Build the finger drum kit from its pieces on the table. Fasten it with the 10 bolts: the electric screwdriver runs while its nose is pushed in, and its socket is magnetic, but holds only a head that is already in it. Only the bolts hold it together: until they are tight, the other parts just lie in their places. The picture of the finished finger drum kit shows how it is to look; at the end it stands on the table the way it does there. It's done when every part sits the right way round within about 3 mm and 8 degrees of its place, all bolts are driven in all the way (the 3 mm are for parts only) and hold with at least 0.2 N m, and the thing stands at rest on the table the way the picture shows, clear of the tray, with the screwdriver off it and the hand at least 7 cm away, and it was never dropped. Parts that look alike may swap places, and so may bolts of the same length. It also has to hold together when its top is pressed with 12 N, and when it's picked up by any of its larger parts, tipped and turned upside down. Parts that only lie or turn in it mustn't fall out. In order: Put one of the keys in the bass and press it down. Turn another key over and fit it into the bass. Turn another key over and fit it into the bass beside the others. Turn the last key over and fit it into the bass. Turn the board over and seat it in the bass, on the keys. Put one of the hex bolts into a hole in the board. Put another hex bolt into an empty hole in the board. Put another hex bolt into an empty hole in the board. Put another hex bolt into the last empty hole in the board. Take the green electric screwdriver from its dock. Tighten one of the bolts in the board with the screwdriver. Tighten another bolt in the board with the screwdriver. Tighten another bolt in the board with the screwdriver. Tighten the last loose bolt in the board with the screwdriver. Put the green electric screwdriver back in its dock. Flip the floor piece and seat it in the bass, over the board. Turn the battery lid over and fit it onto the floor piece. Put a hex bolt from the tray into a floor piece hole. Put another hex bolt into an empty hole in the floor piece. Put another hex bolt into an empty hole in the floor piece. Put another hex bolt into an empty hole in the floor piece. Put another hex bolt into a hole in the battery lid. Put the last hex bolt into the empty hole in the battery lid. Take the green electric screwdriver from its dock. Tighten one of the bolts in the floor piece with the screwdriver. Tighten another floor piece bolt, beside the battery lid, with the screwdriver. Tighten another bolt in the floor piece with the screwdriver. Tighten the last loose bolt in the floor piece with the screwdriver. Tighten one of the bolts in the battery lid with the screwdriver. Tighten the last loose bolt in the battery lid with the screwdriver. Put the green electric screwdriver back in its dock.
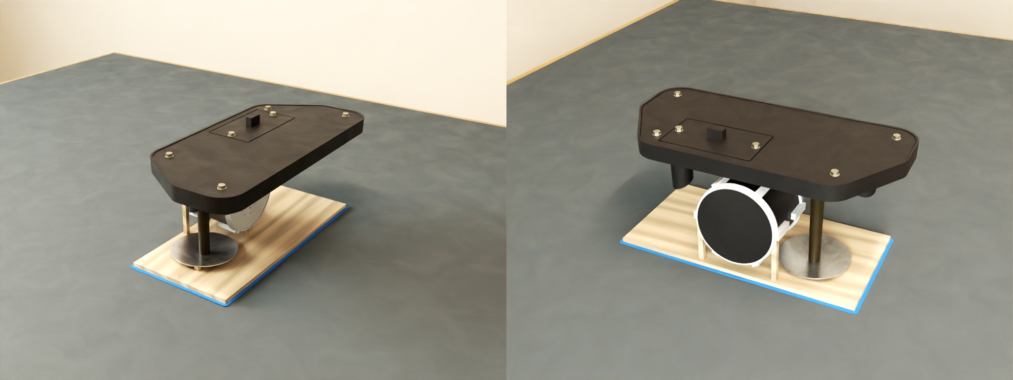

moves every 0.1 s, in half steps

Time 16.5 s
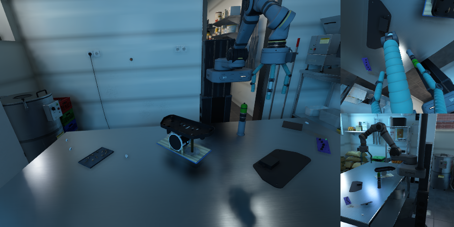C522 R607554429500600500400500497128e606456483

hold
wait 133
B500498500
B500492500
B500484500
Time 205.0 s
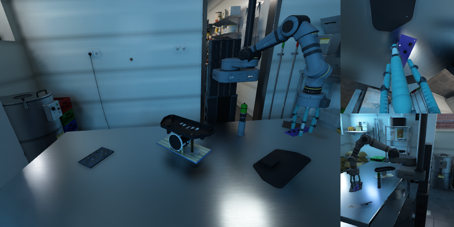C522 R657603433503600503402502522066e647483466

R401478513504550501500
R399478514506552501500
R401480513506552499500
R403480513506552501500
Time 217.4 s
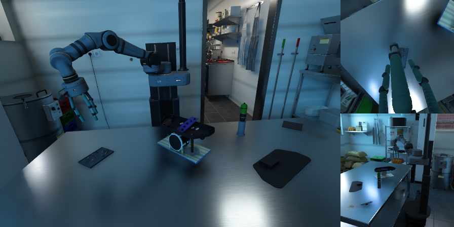C522 R394576449515597519590479537070e421487476

R591482519513432481460
R600492521516420479467
R596496524517414474500
R590498523517414472500
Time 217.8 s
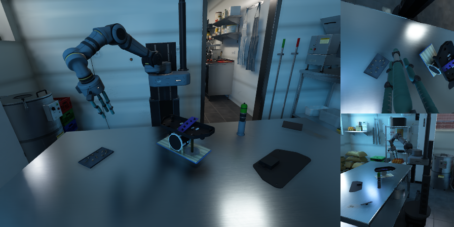C522 R415574454514592538550461578034e433481471

R586500522519414472500
R583500520521414470500
R579502519521416470500
R573502518523418469500
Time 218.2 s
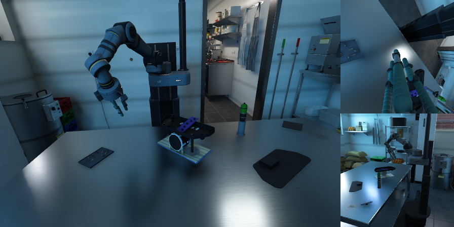C522 R432575458502583556484445582033e447481464

R569500517524420469500
R566502516524420469500
R564502516526422468500
R564500516531422470500
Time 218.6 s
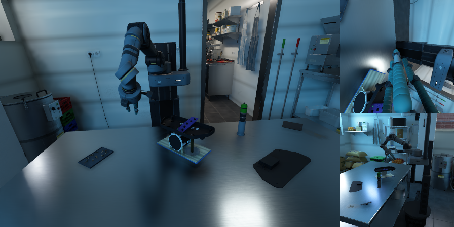C522 R447575462482572567430443543033e464483458

R560500515531424472500
R558500513533424473500
R555500512536424475500
R554502508538426476500
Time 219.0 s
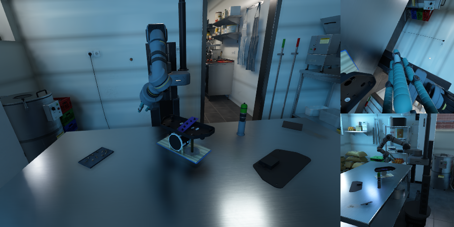C522 R459575464456561566412456481033e485485455

R554502508541428478500
R553500508543430481500
R553500508544430483500
R553500508544432487500
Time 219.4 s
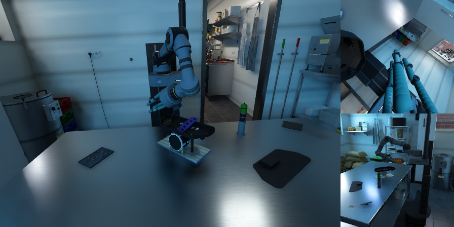C522 R471575466430549553433483427033e508489456

R553498508545432491500
R554498508548432495500
R556500507548434497500
R556502505549436501500
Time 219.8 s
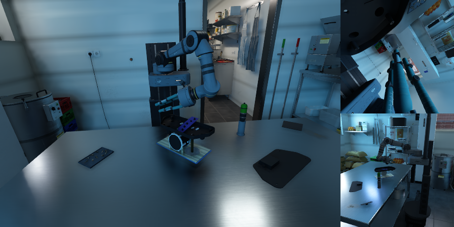C522 R483575468411536526479518404033e532493465

R558500505550436505500
R560500507551436509500
R562500506549436511500
R567502507550438515500
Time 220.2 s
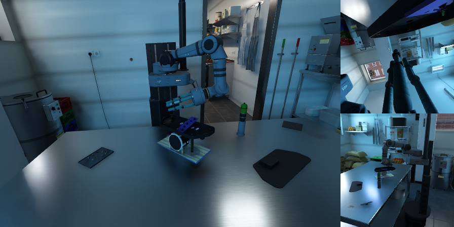C522 R496575469404526491522553418033e554498480

R571502507548440517500
R577502507549440521500
R585504510549440523500
R594506512550440525500
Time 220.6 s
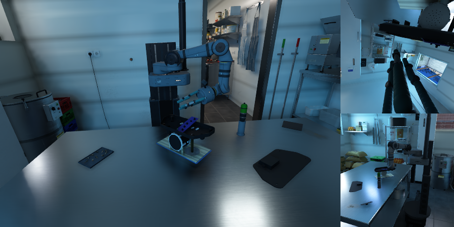C522 R514576471412520456539583460033e572502502

R598504514546444526500
R601508515542450527500
R596516514538458525500
R588526511533466524500
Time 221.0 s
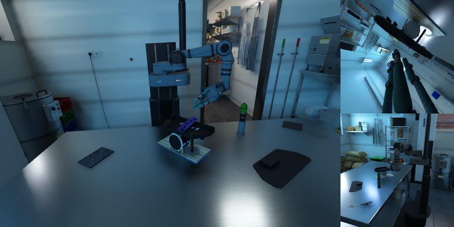C522 R536578474428521434528596501033e582504522

R547542499527476523500
R503554485519486523500
R479550478509494515500
R480536479
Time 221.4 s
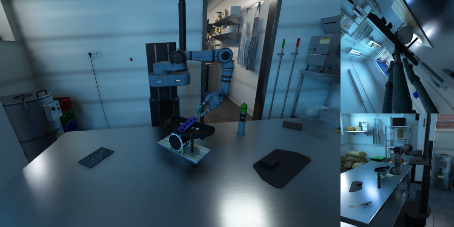C522 R537589471431519430513598514033e585515524

R490520490
hold
hold
hold
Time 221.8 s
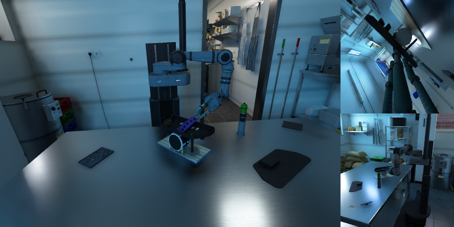C522 R536590470432520430514598514033e584517523

hold
R498500498
R490504490
R484506483
R482508483
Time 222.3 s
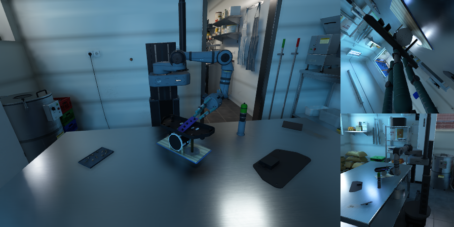C522 R534591469432520430514598514033e583517521

R487506486
R493502493
R498500498
hold
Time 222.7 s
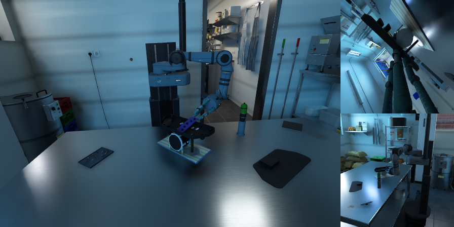C522 R532592467432520430514598514033e583518519

hold
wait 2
R495502497
R493502493
R492502491
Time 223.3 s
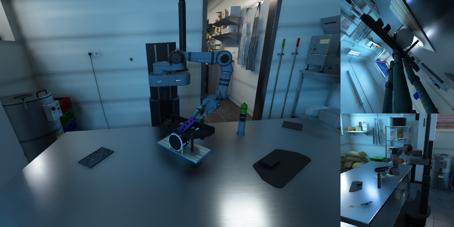C522 R531592466432520430514598514033e582518518

R492502491
R493502493
R495502493
R495502493
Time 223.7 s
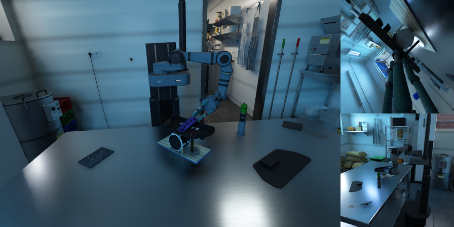C522 R530592464432520430514598514033e581519516

R493502493
R490502492
R493502493
R497502496
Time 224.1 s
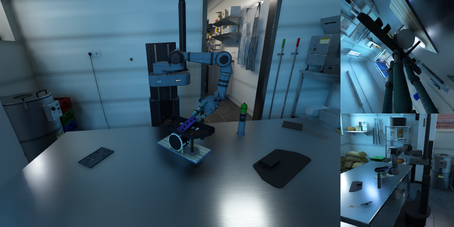C522 R528593463432520430514598514033e581519514

hold
R500500500
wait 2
R500500500502500500484
hold
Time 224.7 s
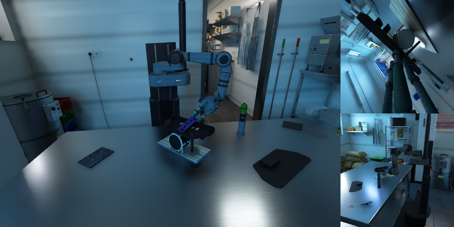C522 R528593463432520430514598514032e580519514

R500500500500500500468
R502500502
hold
hold
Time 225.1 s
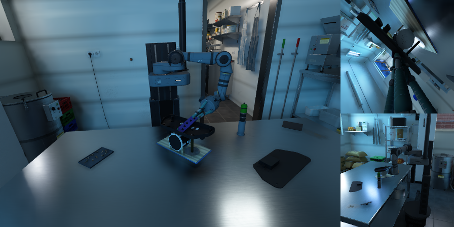C522 R529593463432520430514598514009e581519514

hold
hold
hold
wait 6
R500498500
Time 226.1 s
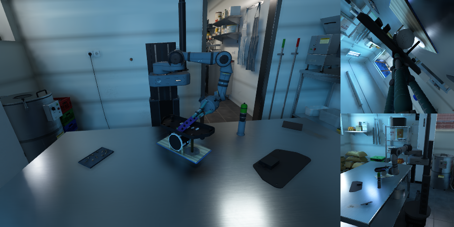C522 R529593463432520430514598514007e581519514

R500490500
R500480500
R500468500
R500458500500500500500
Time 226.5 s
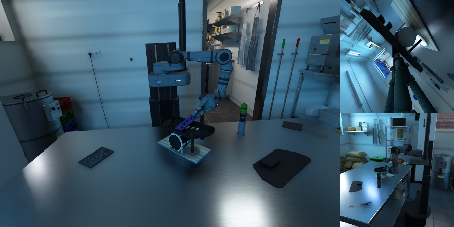C522 R529589463432521430515598515007e580514515

R500454500
R500456500498500500500
R500472500488502492500
R500488500480506483500
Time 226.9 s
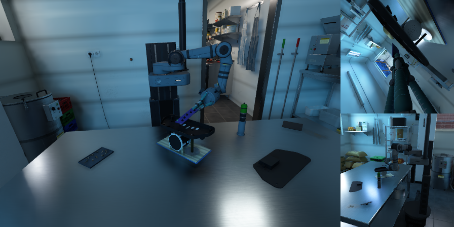C522 R529580463432521429518598512007e579506515

R500496500475508478500
R500496500472508473500
R500494500470508469500
R500494500467508468500
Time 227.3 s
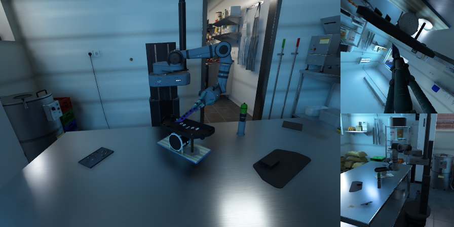C522 R529579463432520429537592490007e579505515

R498496500463510466500
R500496500460510463500
R500496500459510459500
R500496500459512457500
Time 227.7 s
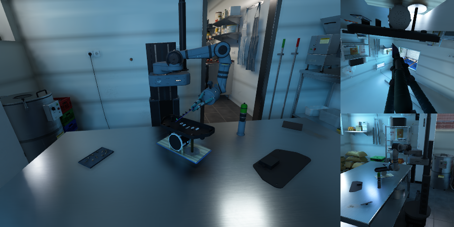C522 R529578463432518429559571462007e577506516

R500496498457512455500
R502496498455512456500
R500496500452512454500
R500498500452510452500
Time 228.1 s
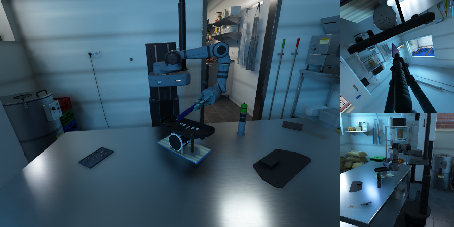C522 R529577463432517429572530438007e575506516

R500500500452510452500
R500500500452512452500e480508502
R500500498452512452500
R500500498450510453500
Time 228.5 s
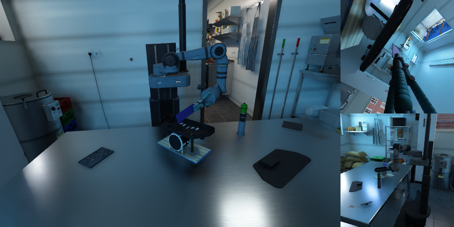C522 R529577462432516429568478430007e571507516

R502502500452510452500
R500504500454508454500
R500504500455508456500
R500504500457508455500
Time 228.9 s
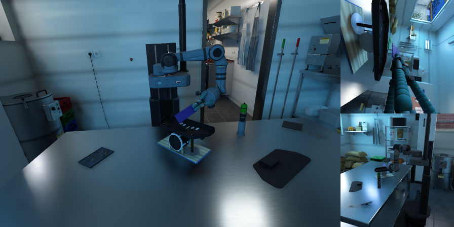C522 R529578462432513428548434443007e569510517

R500504500459508457500
R500504500460508461500
R500504498462508463500
R502504498467506466500
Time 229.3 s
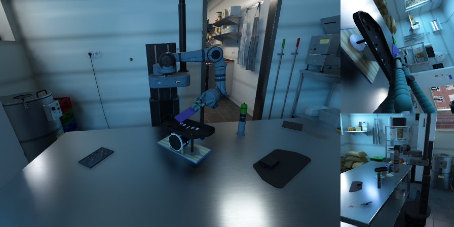C522 R529579462432512428520409465007e567512516

R500504500470504469500
R498504500470504471500
R500504500475504474500
R500506500479504478500
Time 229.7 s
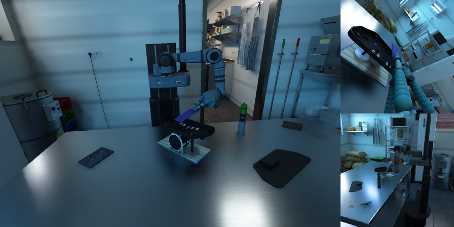C522 R529580462432512428498401486007e565514517

R500520500487502486500
R500534500
R502538500
R502534500
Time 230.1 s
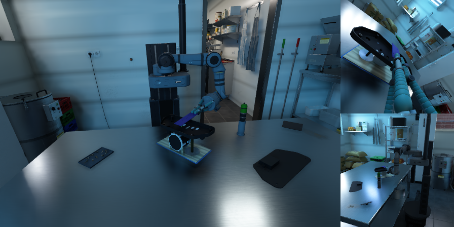C522 R529586462432511428492401492007e565520517

R500526500
R498518500
R500510500
hold
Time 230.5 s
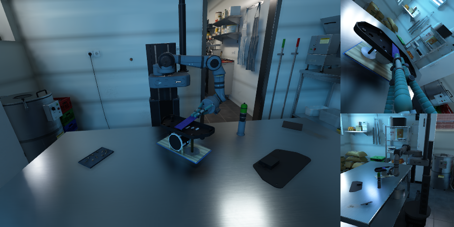C522 R529590462432511428492401492007e566524517

hold
hold
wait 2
R500502500
R500506500
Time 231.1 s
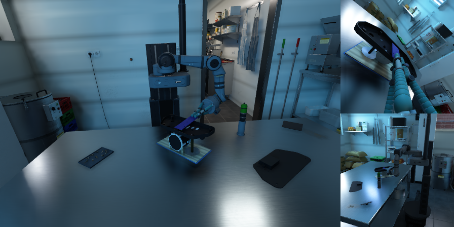C522 R529590462432512428492401492007e566524517

R500508500
R500508500
R500508500
R500508500
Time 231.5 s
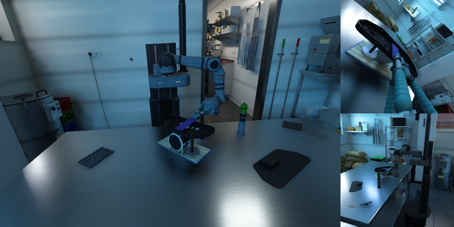C522 R529592462432511428492401492007e566526517

R500508500
R498506500
R500500500
hold
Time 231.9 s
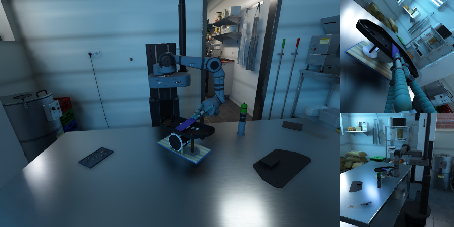C522 R529592462432511427492401492007e566527517

hold
hold
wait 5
R500500500500500500523
hold
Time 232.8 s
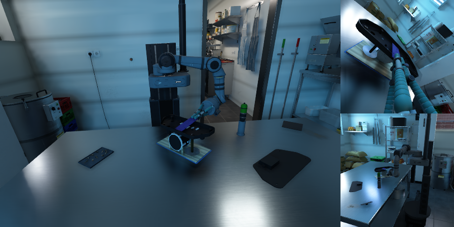C522 R529592462432511428492401492007e566527517

hold
hold
hold
hold
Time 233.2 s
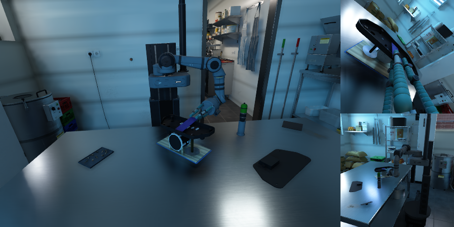C522 R529592462432511428492401492030e566527517

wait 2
R498498500
R503496506
R511496514
R518496519
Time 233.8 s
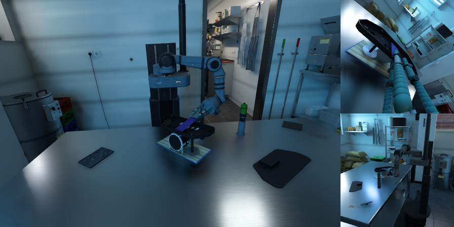C522 R530592464432512428492401492030e566526518

R520496519
R523496522
R526492528500502500540
R526478528506500497540
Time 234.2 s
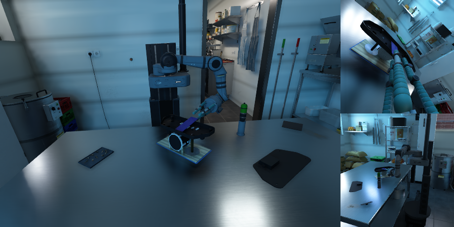C522 R535591469432512428492401492031e569525522

R520458521517500493540
R500456502533498483540
R476470480548496476540
R462484471556494473534
